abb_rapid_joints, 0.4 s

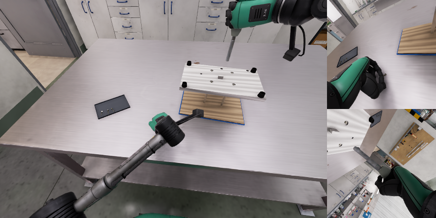R joints 61 36 -25 96 76 -52 -111, 684 -141 354, 98 15 -13, -17 97 -20, 0, tips 35 64 103, 20 38 67, 5 36 67, -10 32 63, -22 31 60. L joints 23 11 -45 112 -18 -95 77, 473 38 -6, 12 -14 -98, -84 -54 -2, 0, tips 18 -40 105, 19 -53 107, 7 -45 62, -11 -43 56, -22 -42 51. Torso joints 205. Base. Head 7 39. Camera 159 10 490, 65 9 -75, 11 -99 -2
T_ROB_R: MoveAbsJ [61.2,36.0,-24.6,96.2,75.8,-52.3,-110.7], vmax, fine, tool0;
T_ROB_R: g_MoveTo 0.0;
T_ROB_R: Set_thumb [35.0,63.6,103.0];
T_ROB_R: Set_index [20.1,37.9,67.3];
T_ROB_R: Set_middle [5.3,36.3,67.4];
T_ROB_R: Set_ring [-9.5,32.5,63.1];
T_ROB_R: Set_little [-22.1,31.0,60.4];
T_ROB_L: MoveAbsJ [23.1,11.1,-44.7,111.6,-18.3,-95.1,77.2], vmax, fine, tool0;
T_ROB_L: g_MoveTo 0.0;
T_ROB_L: Set_thumb [18.2,-40.2,104.8];
T_ROB_L: Set_index [19.4,-53.2,106.6];
T_ROB_L: Set_middle [6.8,-45.0,62.4];
T_ROB_L: Set_ring [-10.6,-42.8,55.8];
T_ROB_L: Set_little [-21.8,-42.0,51.0];
Set_torso [205.5];
Set_base [0.0,0.0,0.0];
Set_head [6.5,39.0];

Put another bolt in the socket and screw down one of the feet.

T_ROB_R: MoveAbsJ [61.3,36.0,-24.7,96.1,75.9,-52.6,-110.4], vmax, fine, tool0;
T_ROB_R: Set_thumb [34.3,64.7,102.8];
T_ROB_R: Set_index [21.0,46.8,57.3];
T_ROB_R: Set_middle [4.7,44.5,59.6];
T_ROB_R: Set_ring [-10.8,41.6,54.2];
T_ROB_R: Set_little [-22.7,41.2,47.6];
T_ROB_L: MoveAbsJ [23.5,10.9,-44.5,112.2,-18.3,-95.9,76.8], vmax, fine, tool0;
T_ROB_L: Set_thumb [18.0,-42.8,104.1];
T_ROB_L: Set_index [20.1,-49.5,104.5];
T_ROB_L: Set_ring [-10.8,-43.1,55.3];
T_ROB_L: Set_little [-21.4,-42.0,51.0];
